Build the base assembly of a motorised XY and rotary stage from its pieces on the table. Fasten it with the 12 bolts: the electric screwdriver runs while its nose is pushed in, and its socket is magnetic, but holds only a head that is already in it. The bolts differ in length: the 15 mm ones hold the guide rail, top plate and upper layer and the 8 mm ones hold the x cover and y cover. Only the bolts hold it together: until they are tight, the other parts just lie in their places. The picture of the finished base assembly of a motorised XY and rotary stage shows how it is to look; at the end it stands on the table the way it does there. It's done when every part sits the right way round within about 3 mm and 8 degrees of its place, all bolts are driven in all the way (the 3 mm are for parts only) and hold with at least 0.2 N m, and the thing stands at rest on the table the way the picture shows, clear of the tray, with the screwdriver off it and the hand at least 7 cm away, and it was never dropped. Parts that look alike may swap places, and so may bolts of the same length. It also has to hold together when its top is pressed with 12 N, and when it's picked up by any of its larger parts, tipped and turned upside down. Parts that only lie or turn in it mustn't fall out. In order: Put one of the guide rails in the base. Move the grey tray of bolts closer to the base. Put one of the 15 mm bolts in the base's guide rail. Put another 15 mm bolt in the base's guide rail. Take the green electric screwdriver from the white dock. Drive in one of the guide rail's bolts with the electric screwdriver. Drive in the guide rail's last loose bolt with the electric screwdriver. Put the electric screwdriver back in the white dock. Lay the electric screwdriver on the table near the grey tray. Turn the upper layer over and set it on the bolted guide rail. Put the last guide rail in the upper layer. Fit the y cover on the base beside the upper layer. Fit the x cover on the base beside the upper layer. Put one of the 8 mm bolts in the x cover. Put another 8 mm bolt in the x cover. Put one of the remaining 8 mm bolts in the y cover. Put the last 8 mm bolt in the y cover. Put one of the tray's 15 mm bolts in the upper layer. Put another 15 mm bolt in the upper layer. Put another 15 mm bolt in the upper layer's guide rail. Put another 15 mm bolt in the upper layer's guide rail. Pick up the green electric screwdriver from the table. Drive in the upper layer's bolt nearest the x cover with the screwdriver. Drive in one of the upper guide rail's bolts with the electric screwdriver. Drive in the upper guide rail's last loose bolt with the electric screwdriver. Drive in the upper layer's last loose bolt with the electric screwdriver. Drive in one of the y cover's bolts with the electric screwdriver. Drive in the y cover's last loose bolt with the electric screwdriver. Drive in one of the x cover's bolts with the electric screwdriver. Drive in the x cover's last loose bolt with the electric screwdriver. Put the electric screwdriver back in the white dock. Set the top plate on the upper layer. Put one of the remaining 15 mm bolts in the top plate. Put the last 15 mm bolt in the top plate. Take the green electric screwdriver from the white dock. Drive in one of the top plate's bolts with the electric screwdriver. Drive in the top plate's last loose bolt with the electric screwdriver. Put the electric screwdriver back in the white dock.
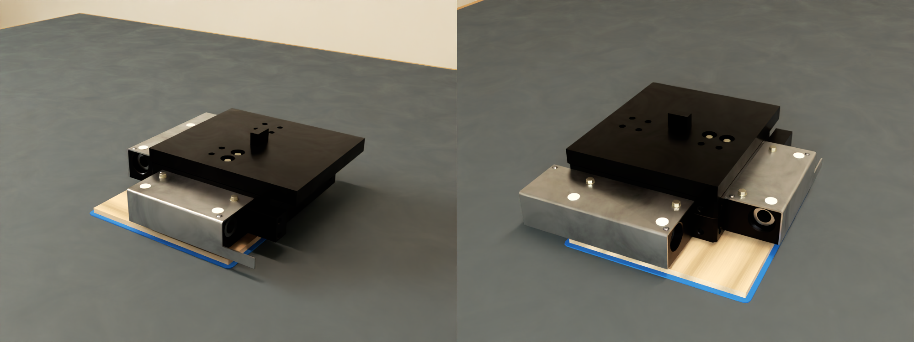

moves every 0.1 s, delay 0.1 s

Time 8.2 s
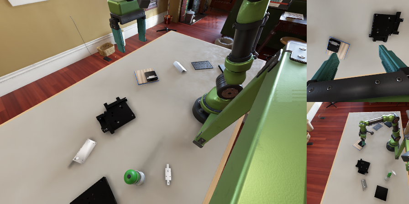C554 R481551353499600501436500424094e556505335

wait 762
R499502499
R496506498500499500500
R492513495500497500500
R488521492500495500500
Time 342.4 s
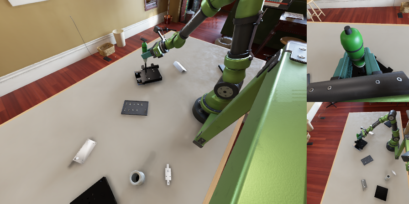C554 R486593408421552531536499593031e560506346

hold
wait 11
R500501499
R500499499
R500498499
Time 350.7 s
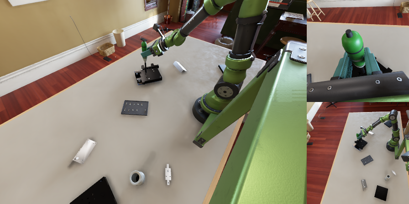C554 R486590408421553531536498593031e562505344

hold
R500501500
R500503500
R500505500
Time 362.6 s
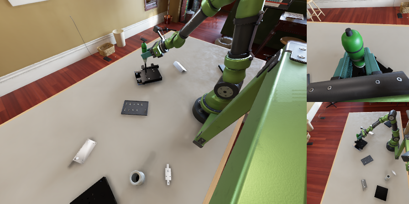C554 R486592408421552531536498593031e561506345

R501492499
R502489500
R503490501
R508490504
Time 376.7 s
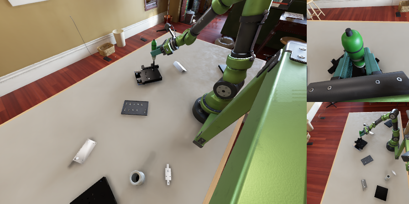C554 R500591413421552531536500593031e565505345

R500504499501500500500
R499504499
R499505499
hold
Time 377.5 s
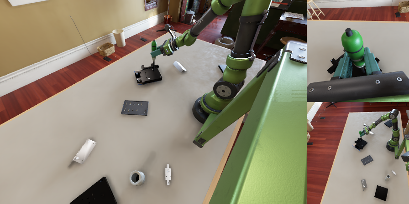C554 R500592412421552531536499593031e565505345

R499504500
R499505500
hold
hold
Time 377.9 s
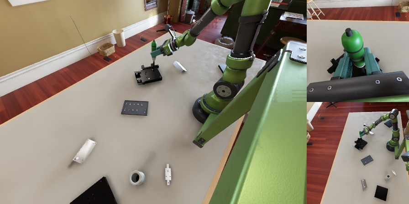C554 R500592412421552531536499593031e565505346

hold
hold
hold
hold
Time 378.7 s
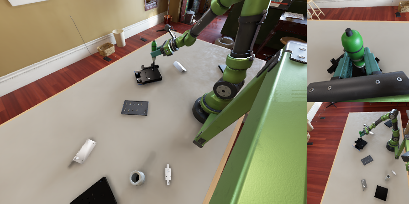C554 R500592412421552531536499593031e565505346

hold
hold
hold
R499505500
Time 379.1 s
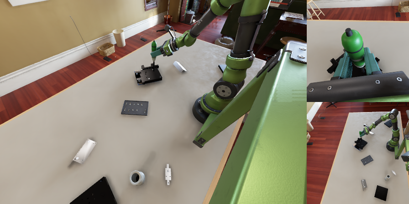C554 R500593412421552531536499593031e565505346

hold
hold
hold
hold
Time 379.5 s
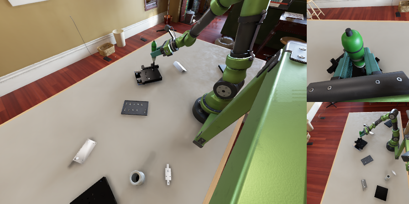C554 R500593412421552531536499593031e565505346

hold
hold
hold
R500505499
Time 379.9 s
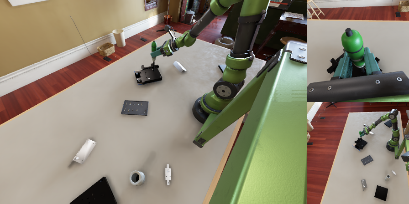C554 R500593412421552531536499593031e565505346

hold
R500504500
hold
R499505500
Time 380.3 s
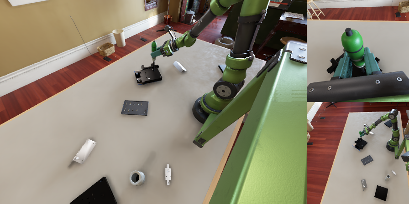C554 R500593412420552531536499593031e564505346

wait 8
R500506499
hold
hold
R499505500
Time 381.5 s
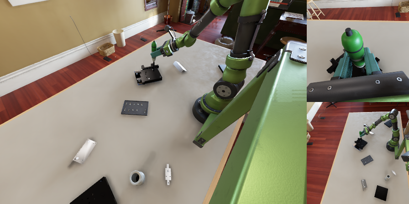C554 R500593412420552531536499593031e564505346

hold
hold
hold
hold
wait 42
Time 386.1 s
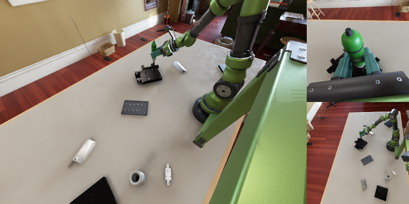C554 R500593412421552531536499593031e564505346

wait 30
R500504499
R500502500
R500500500
R500499500
R500497500
R500496500
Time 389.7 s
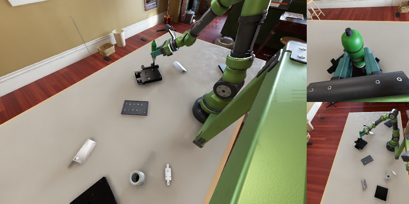C554 R500592412420552531536499593031e565505346

R500493500
R500491500
R500492499
R500493499
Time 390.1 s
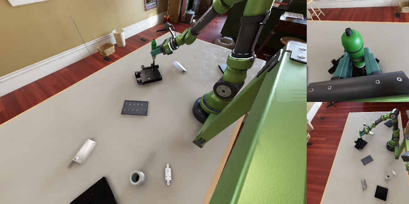C554 R500590412421552531536499593031e567504344

R499493496500499501500
R498493492500497501500
R498494486500495500500
R497495479500493500500
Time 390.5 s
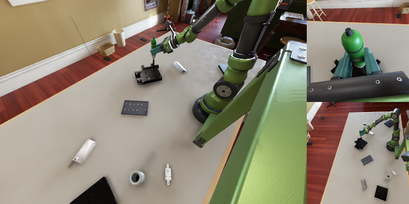C554 R499587410420552530534499594031e568504342

R495495471500491500500
R493493464500488500500
R492493456500486501500
R492493451500485501500
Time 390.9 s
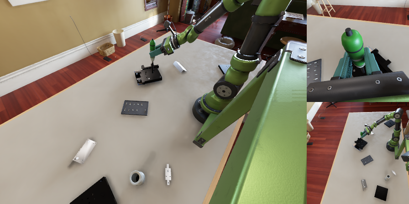C554 R497585398417552518521499598031e573502337

R492492450500484500500
R492491449500484500500
R493492448500484500500
R493492447500484500500
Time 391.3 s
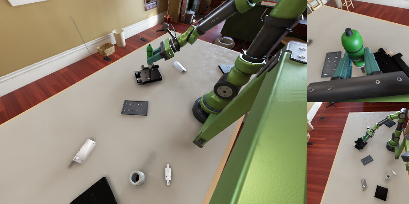C554 R494582376415552499498499600031e580502330

R493492448499484500500
R493492449499484501500
R495492448500484501500
R496492448500484500500
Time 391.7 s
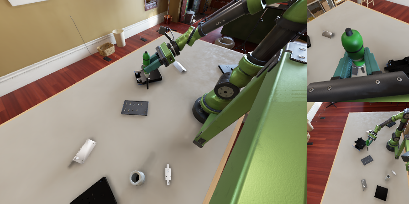C554 R491578353417552478473499596031e585502325

R495492449500484500500
R495491450499485501500
R496491450499485501500
R497491450500484500500
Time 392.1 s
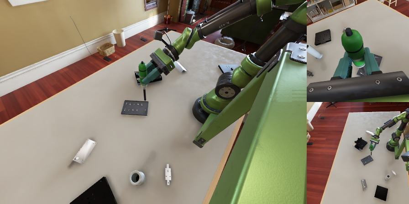C554 R489575330425552459451499587031e589503323

R498491449500484500500
R498491449499485500500
R497491449499485501500
R497492449500484501500
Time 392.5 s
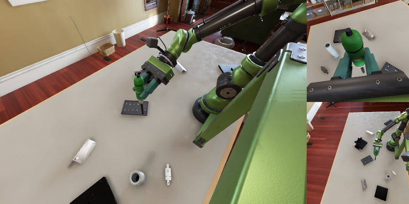C554 R488571307437552442432499573031e589503323

R498492450500484500500
R499492450499484500500
R498492450499484500500
R498493451500484500500
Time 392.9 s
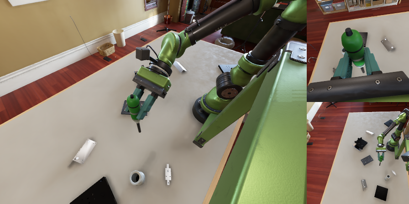C554 R487568285453551428416499555031e583502325

R499492451500484501500
R499492453499485501500
R499493456499486500500
R499496462500487500500
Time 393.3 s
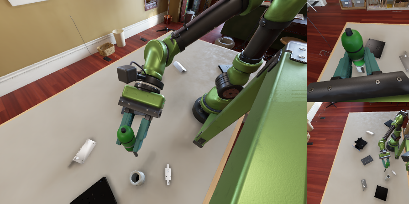C554 R486565263471551419406499533031e571502327

R499500471500490500500
R499506481499494500500
R500514491499497500500
R500520498
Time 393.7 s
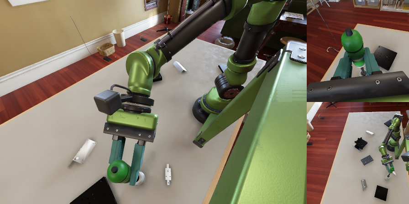C554 R486566249485551415401499517031e558504327

R500527500
R500531500
R500533501
R500532501
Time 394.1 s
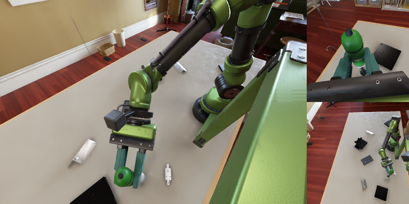C554 R486579248485551415401499517031e551507328

R500528501
R500522500
R500516500
R500511500
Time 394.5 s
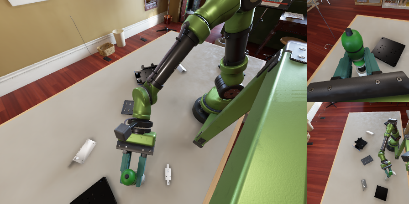C554 R486589248485551415401499517031e545509328

R500506500
R500503500
hold
hold
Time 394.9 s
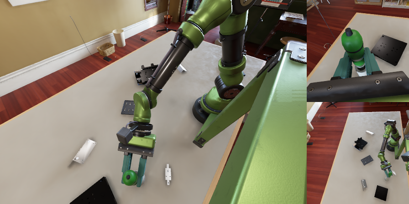C554 R486593248485551415401499517031e542511329

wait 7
R500500501
hold
hold
hold
R500499501500501500500
hold
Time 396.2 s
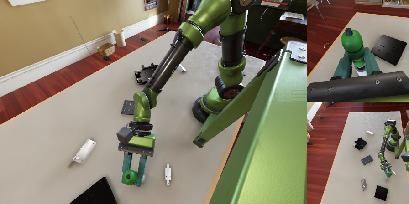C554 R486593249485551415401499517031e542511329

hold
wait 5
R500501500
R500503500
R501504500
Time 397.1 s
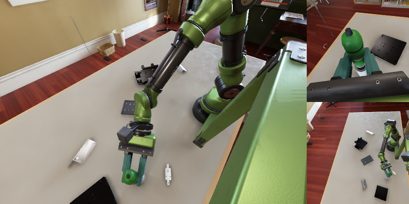C554 R486593249484551416402499518031e542511329

R500504500
R500505500
R500505500
R500504499
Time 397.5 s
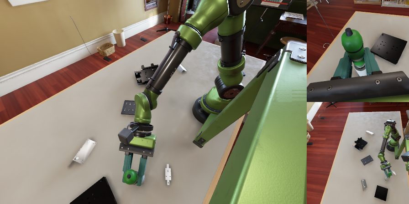C554 R486595249484551416402499518031e541511329

hold
hold
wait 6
R500502498499500500523
hold
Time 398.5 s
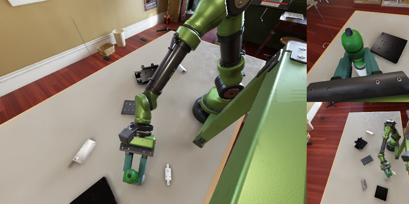C554 R486596249484551416402499518031e540512329

hold
hold
hold
hold
hold
